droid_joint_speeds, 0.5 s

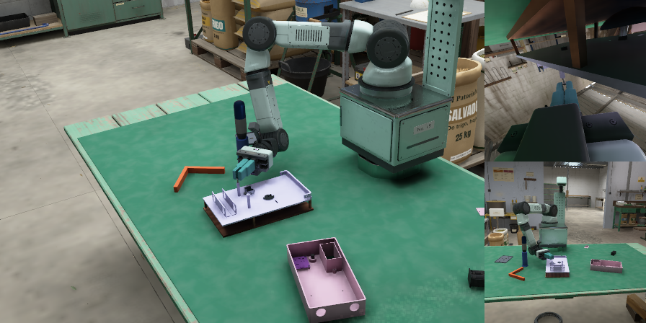R joints 40 78 15 114 112 81 -17, 495 -52 106, 83 55 1, -55 83 -1, 6. Camera 1069 1182 854, -38 -80 -46, -88 46 -8

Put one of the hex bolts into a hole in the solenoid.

[0.00, 0.01, 0.00, -0.01, 0.00, -0.01, 0.00, 1.00]
